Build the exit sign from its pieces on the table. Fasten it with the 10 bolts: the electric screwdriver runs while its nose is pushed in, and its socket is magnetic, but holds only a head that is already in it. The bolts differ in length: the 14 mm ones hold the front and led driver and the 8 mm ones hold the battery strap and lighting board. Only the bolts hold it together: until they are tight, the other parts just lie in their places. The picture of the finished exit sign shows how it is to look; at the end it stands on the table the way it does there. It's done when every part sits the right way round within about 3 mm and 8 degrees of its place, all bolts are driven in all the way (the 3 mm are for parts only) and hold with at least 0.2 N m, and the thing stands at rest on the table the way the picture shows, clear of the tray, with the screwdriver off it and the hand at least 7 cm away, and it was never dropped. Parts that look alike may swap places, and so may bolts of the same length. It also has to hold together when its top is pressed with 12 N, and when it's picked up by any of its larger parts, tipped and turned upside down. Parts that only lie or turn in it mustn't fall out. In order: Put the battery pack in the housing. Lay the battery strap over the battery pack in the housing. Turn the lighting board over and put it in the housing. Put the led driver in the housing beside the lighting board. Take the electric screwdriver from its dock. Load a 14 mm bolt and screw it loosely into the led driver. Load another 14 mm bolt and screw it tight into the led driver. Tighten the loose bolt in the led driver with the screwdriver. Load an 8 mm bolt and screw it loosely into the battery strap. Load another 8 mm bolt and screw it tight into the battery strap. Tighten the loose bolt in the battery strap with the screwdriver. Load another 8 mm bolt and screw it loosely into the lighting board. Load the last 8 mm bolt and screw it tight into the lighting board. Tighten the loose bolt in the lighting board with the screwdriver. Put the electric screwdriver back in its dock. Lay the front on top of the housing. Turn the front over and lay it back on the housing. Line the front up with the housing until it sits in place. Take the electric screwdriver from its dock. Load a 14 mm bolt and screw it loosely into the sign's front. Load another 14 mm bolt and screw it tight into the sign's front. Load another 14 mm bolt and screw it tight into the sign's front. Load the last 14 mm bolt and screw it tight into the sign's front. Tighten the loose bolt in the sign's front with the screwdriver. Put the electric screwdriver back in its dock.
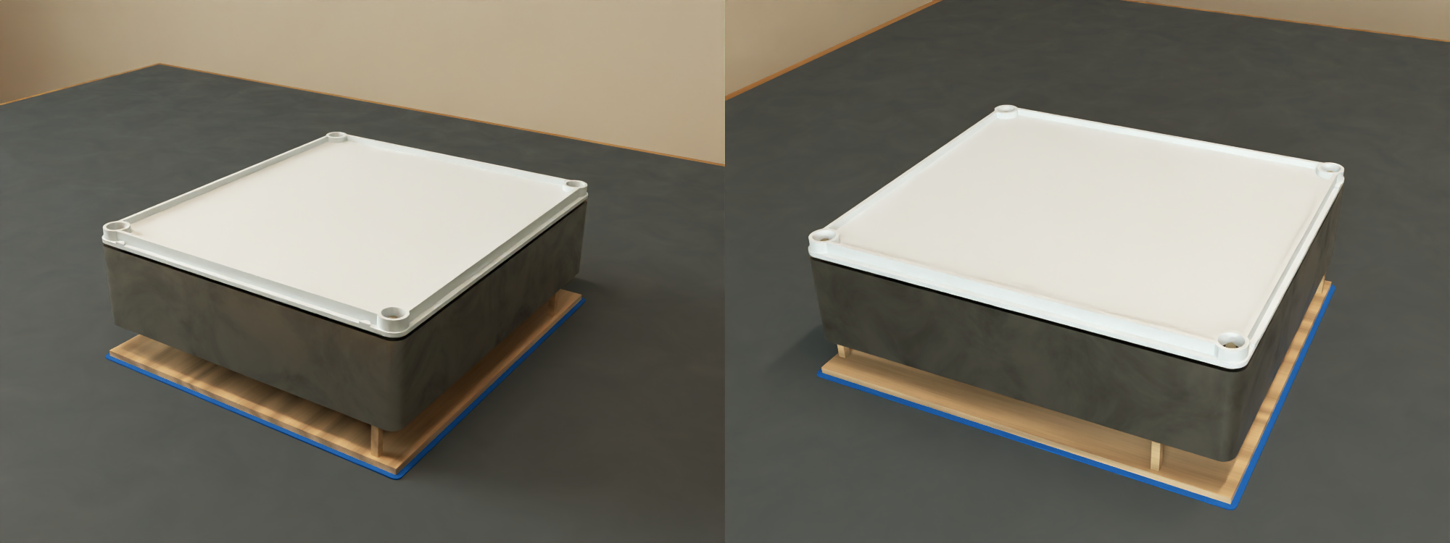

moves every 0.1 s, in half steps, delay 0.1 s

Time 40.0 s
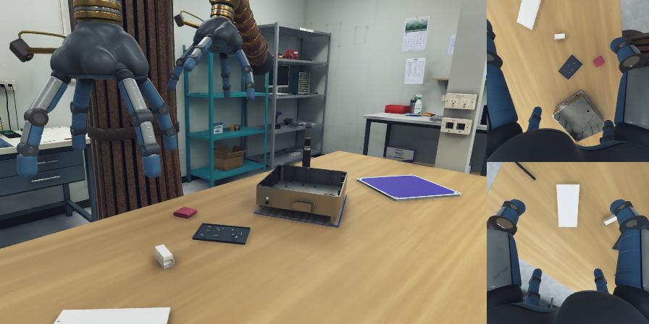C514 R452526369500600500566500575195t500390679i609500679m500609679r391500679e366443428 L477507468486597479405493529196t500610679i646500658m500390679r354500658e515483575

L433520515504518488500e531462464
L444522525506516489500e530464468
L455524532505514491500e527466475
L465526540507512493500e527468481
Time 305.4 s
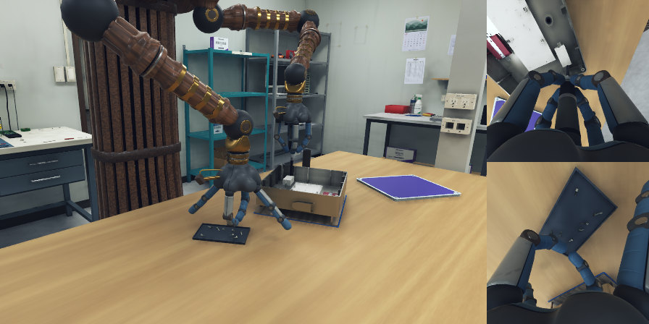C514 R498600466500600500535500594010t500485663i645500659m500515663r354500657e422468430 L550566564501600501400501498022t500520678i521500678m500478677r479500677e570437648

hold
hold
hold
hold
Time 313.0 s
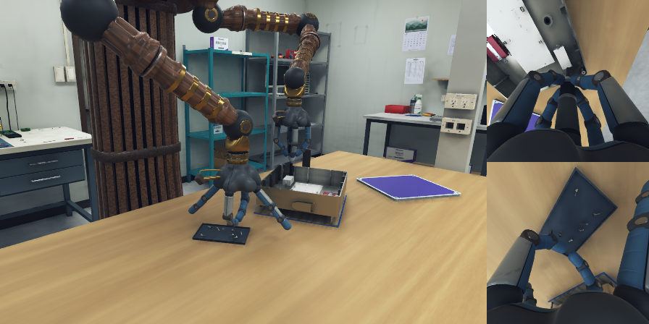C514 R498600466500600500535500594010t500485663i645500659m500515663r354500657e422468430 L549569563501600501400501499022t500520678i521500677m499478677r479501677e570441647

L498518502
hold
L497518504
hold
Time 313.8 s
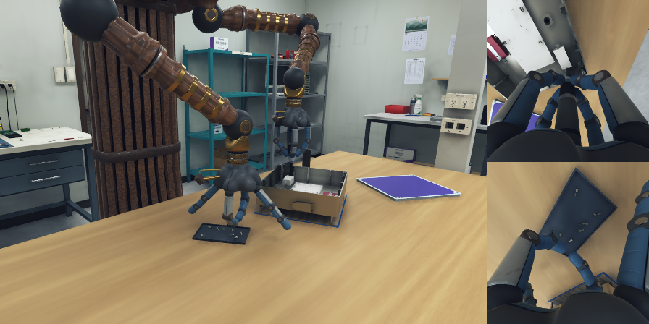C514 R498600466500600500535500594010t500485663i645500659m500515663r354500657e422468430 L549570563501600501400501499022t500520677i521500677m499478677r479501677e570441647

hold
Li467500477
hold
L500522502
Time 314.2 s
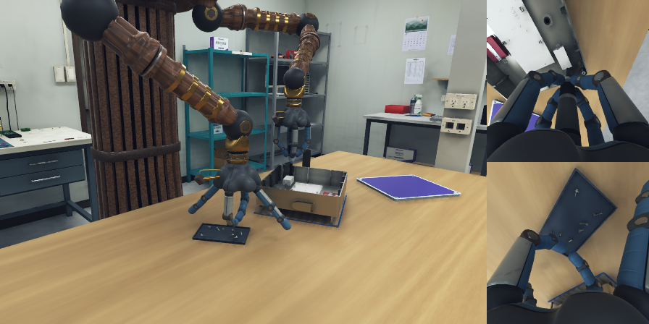C514 R498600466500600500535500594010t500485663i645500659m500515663r354500657e422467430 L549570563501600501400501499022t500520678i521500677m499478677r479501677e570441647

hold
hold
L499522504
L497524504
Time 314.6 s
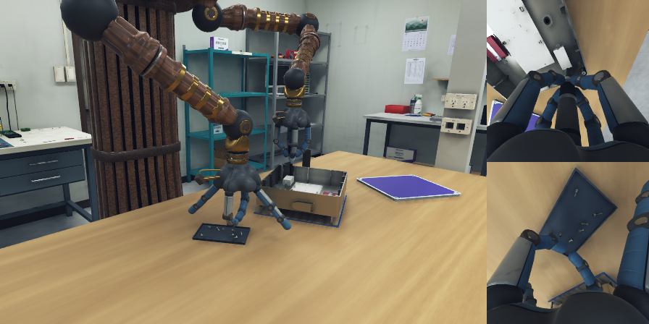C514 R498600466500600500535500594010t500485663i645500659m500515663r354500657e422467430 L549570563501600501400501499022t500520678i521500677m499478677r479501677e570441647

hold
hold
L500522502
hold
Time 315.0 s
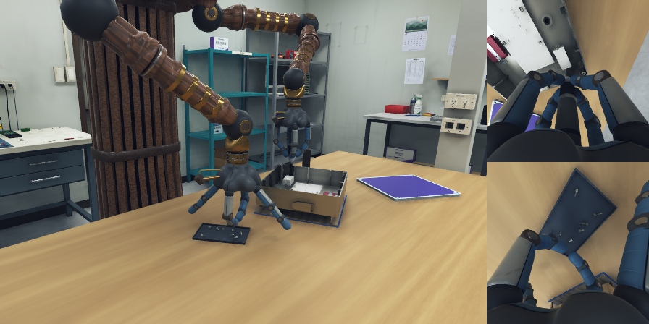C514 R498600466500600500535500594010t500485663i645500659m500515663r354500657e422467430 L549570563501600501400501499022t500520678i521500677m499478677r479501677e570442647

hold
hold
hold
hold
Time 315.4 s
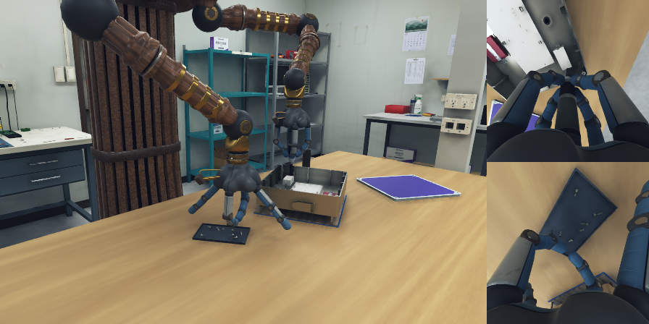C514 R498600466500600500535500594010t500485663i645500659m500515663r354500657e422467430 L549570563501600501400501499022t500520678i521500677m499478677r479501677e570442647

hold
hold
hold
hold
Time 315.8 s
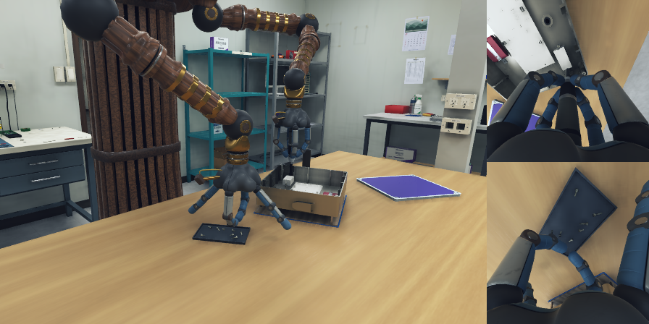C514 R498600466500600500535500594010t500485663i645500659m500515663r354500657e422467430 L549570563501600500400501498022t500520678i520498677m497478677r478502677e570442647

hold
hold
hold
hold
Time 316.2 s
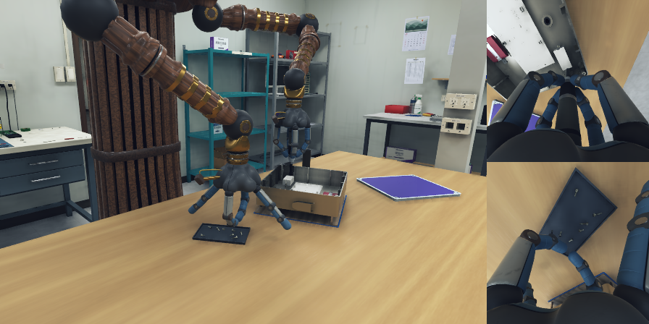C514 R498600466500600500535500594010t500485663i645500659m500515663r354500657e422467430 L549570563501600500400501498022t500520678i520498677m497478677r478502677e570442647

hold
hold
hold
hold
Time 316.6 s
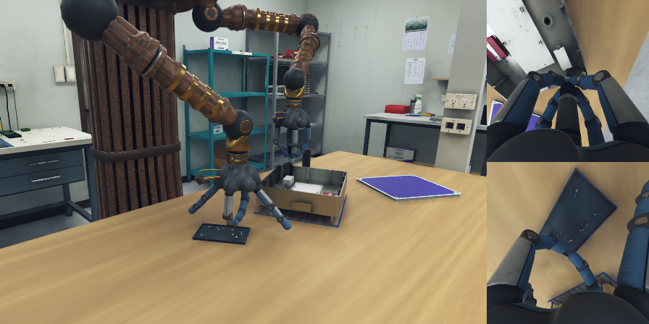C514 R498600466500600500535500594010t500485663i645500659m500515663r354500657e422467430 L549570563501600500400501498022t500520678i520498677m497478677r478502677e570442647

hold
hold
hold
hold
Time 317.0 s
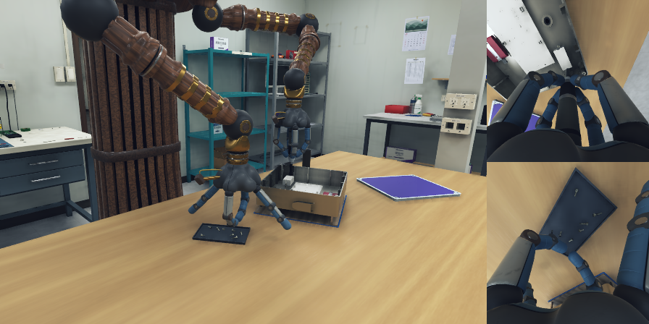C514 R498600466500600500535500594010t500485663i645500659m500515663r354500657e422467430 L549570563501600500400501499022t500520678i520498677m497478677r478502677e570442647

L500518502
L500514502
L500510502
L498504502
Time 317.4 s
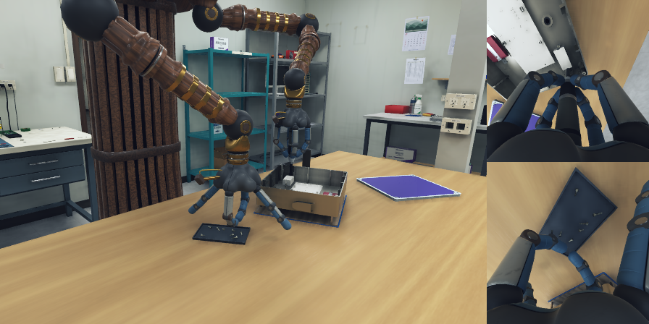C514 R498600466500600500535500594010t500485663i645500659m500515663r354500657e422467430 L549570563501600500400501498022t500520678i520499677m497478677r478502677e570442647

L498498502
L498490502
L498486502e503488494
L498482502
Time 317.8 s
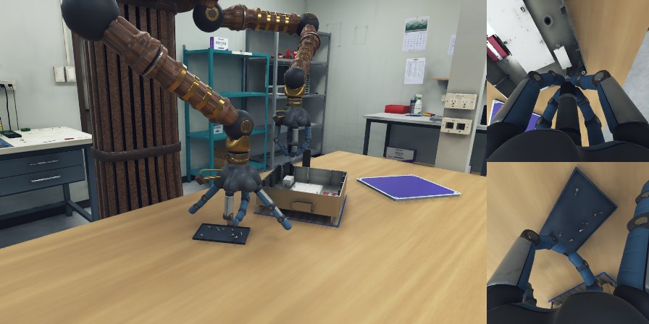C514 R498600466500600500535500594010t500485663i645500659m500515663r354500657e422467430 L549569563501600500400501498022t500520678i521499677m498478677r478502677e570441648

L496474499
L496474499
L498484500
L500488500
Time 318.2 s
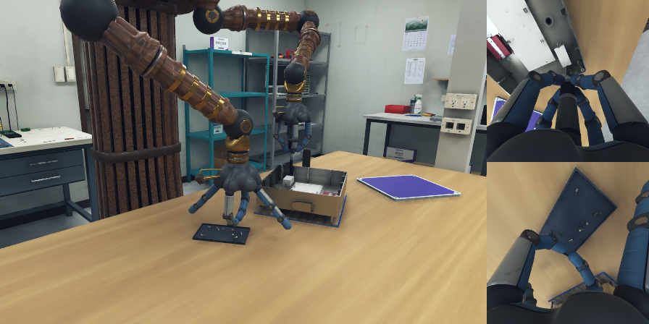C514 R498600467500600500535500594010t500485663i645500659m500515663r354500657e422468429 L549565564501600500400501498022t500520678i520499677m498478677r478502677e570437648

hold
L496496501
hold
hold
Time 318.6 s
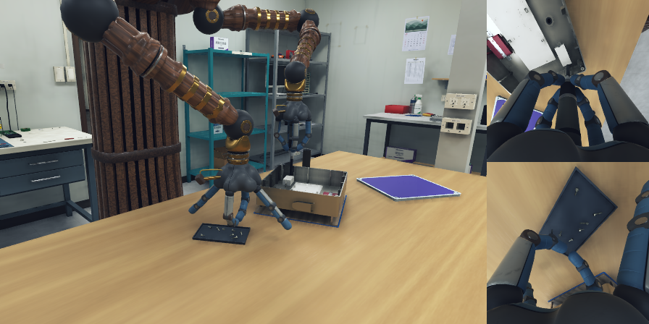C514 R498600466500600500535500594010t500485663i645500659m500515663r354500657e422468430 L550564564501600501400501498022t500520678i520499677m498478677r478502677e570436649

hold
hold
hold
Li467500476
Lm501533477
hold
hold
hold
Lr534499477
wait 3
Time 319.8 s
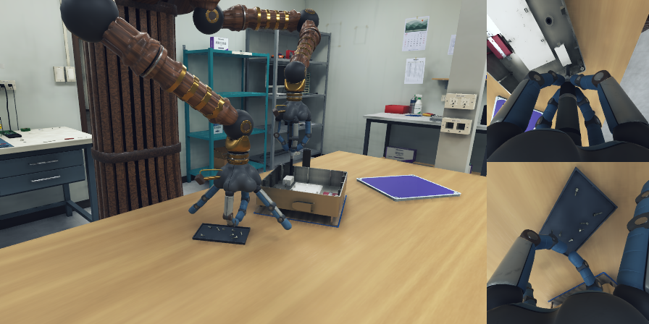C514 R498600466500600500535500594010t500485663i645500659m500515663r354500657e422468430 L549564564501600501400501498022t500520678i520499677m497478677r478502677e570436649

hold
hold
hold
hold
hold
hold
hold
hold
hold
hold
Lr534500477
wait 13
L498490500
L496478499
L496462501
L496448503
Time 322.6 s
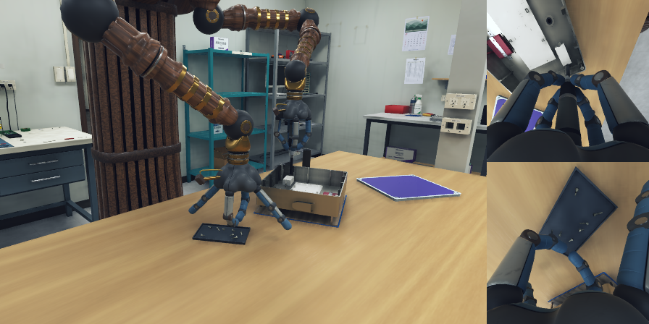C514 R498600466500600500535500594010t500485663i645500659m500515663r354500657e422468430 L549562564501600501400501498022t500520678i520499677m497478677r478502677e569435649

L494438499e496454503
L493436493
L488448472
L480466449e515490448
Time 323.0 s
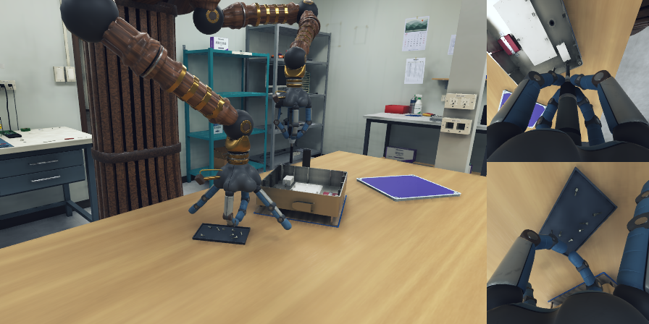C514 R498600467500600500535500594010t500485663i645500659m500515663r354500657e422468430 L549550563501600500400501498022t500520678i520499677m497478677r478502677e568426651

L478494439
L478518441502500502500
L481536457e515540444
L487544478
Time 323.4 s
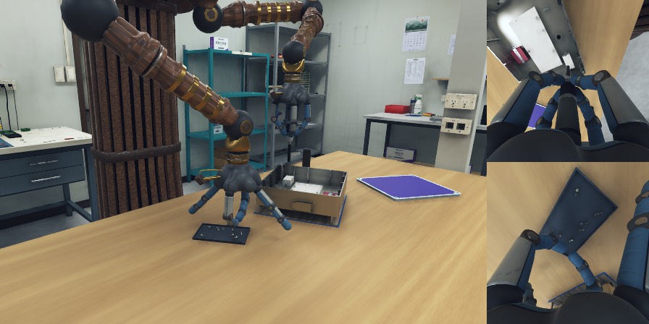C514 R498600466500600500535500594010t500485663i645500659m500515663r354500657e422468430 L545548551500600501400500498022t500520678i520499677m497478677r478502677e572428638

L491550493
L494548501e504540488
L498536502
L498522502
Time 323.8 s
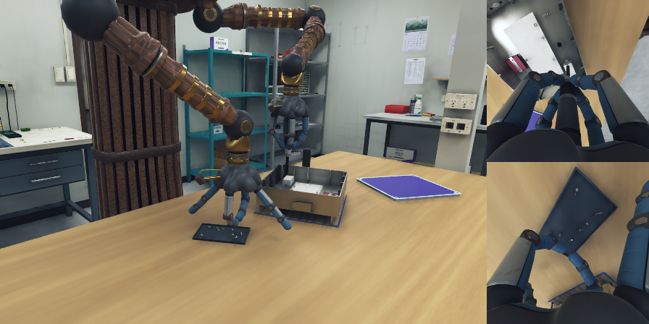C514 R498600467500600500535500594010t500485663i645500659m500515663r354500657e422468430 L543560548500600501400500498022t500520678i520499677m497478677r478502677e573437633

L496510499
hold
hold
hold
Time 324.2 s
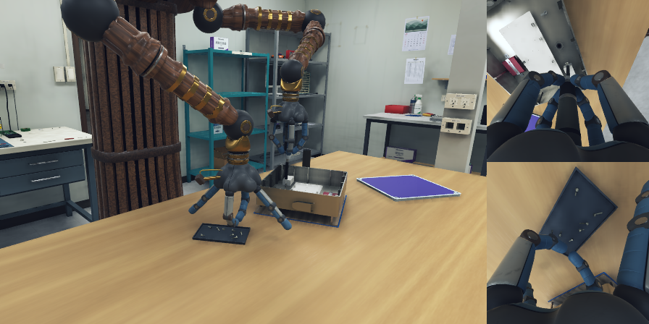C514 R498600466500600500535500594010t500485663i645500659m500515663r354500657e422468430 L543563548500600501400500498022t500520678i520499677m497478677r478502677e573440633

L498496502
hold
hold
hold
hold
hold
Lm501532478
hold
hold
Lr534499477
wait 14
L496498499
L496500497498500498500
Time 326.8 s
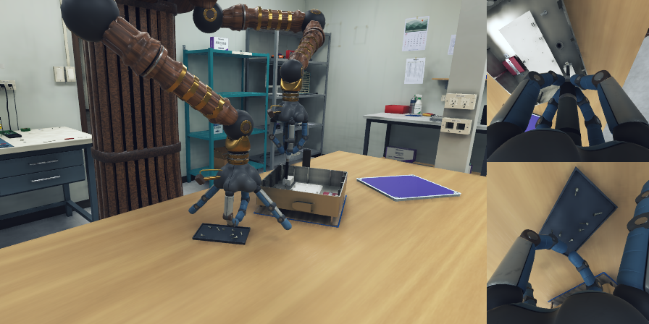C514 R498600466500600500535500594010t500485663i645500659m500515663r354500657e422468430 L543563548500600501400500498022t500520678i520499677m497478677r478502677e573440633

L498506498
L498512498
L498514498
L496518497m502532478
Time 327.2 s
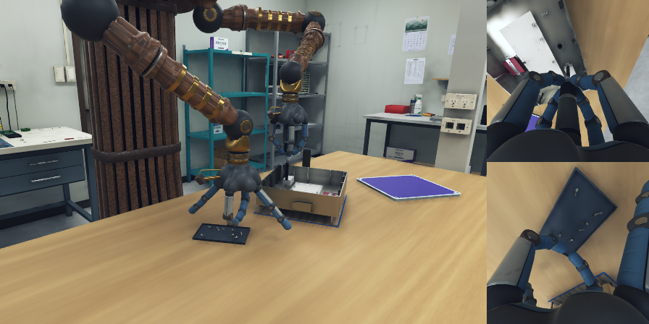C514 R498600466500600500535500594010t500485663i645500659m500515663r354500657e422468430 L543565548501600500400501498022t500520678i520498677m497478677r478502677e573441632

L498516500i467502477m503533478r534498477
hold
Li467501477
hold
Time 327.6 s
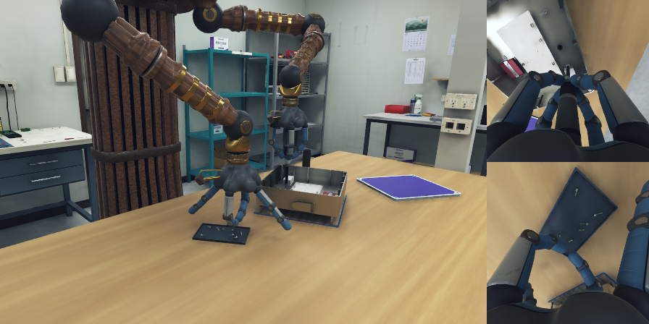C514 R498600466500600500535500594010t500485663i645500659m500515663r354500657e422468430 L543568548500600501400500498022t500520678i520499677m498478677r478502677e573444632

Lm502533477
L498500500
hold
hold
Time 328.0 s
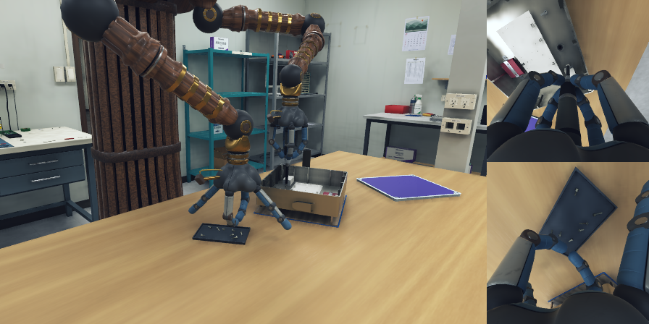C514 R498600466500600500535500594010t500485663i645500659m500515663r354500657e422468430 L543567548500600500400500498022t500520678i520499677m498478677r478502677e573444632

hold
hold
hold
Lm501533477
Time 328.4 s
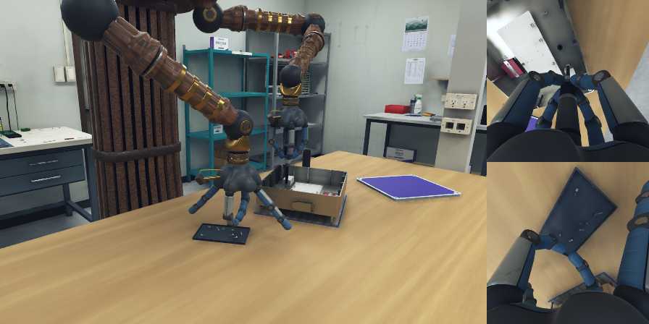C514 R498600466500600500535500594010t500485663i645500659m500515663r354500657e422468430 L543568548500600500400500498022t500520678i520499677m498478677r478502677e573444632

Li467500476
hold
Lr534499477
hold
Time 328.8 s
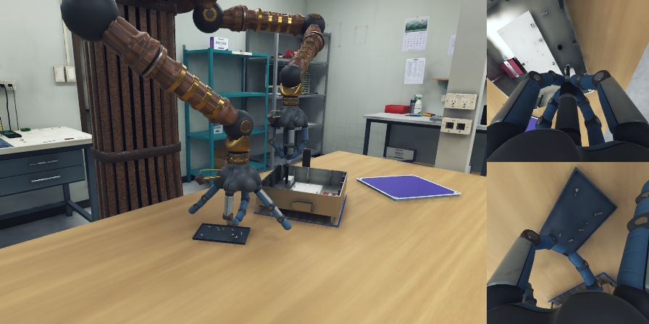C514 R498600466500600500535500594010t500485663i645500659m500515663r354500657e422468430 L543568548500600500400500498022t500520678i520499677m497478677r478502677e573444632

hold
hold
L498502502
L498506502
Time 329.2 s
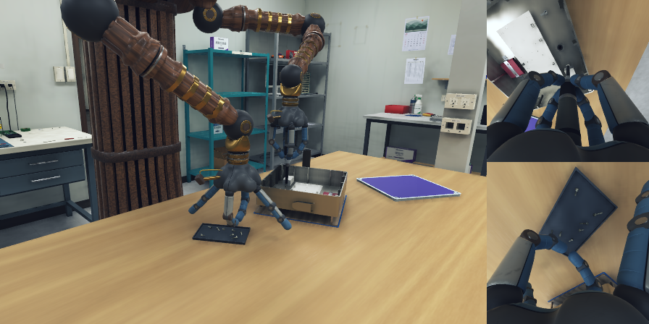C514 R498600466500600500535500594010t500485663i645500659m500515663r354500657e422468430 L543568548500600500400500498022t500520678i520499677m497478677r478502677e573444632

L496512501
L496516501
L498518502
L500520500i467502477m503533478r534498477
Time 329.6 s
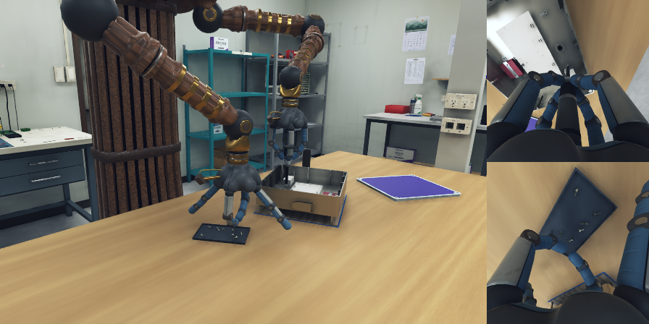C514 R498600466500600500535500594010t500485663i645500659m500515663r354500657e422468430 L543569548501600500400501498022t500520678i520498677m497478677r478502677e573445632

L500518502m503533477
L500520502e501512490
hold
hold
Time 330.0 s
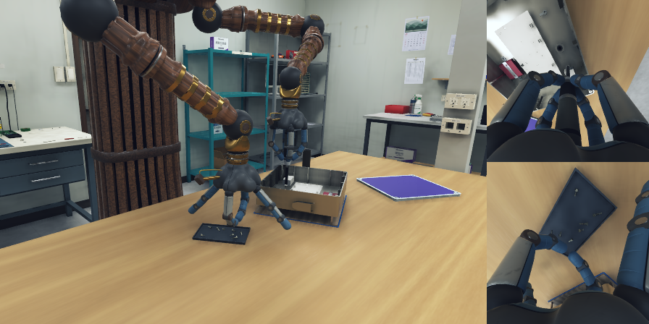C514 R498600467500600500535500594010t500485663i645500659m500515663r354500657e422468430 L543569547501600500400501498022t500520678i520499677m497478677r478502677e573445631

L498520502
hold
hold
hold
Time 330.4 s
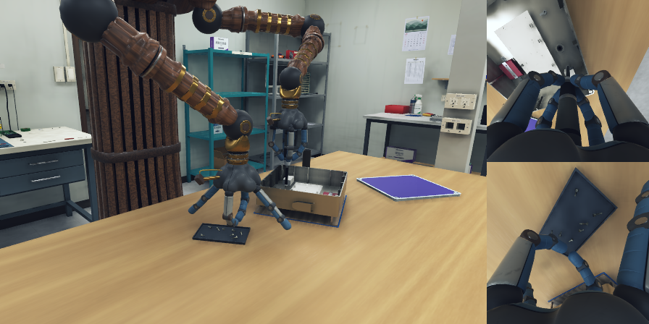C514 R498600466500600500535500594010t500485663i645500659m500515663r354500657e422468430 L543570547501600500400501498022t500520678i520499677m497478677r478502677e573445631

L500520502
hold
L498520502
hold
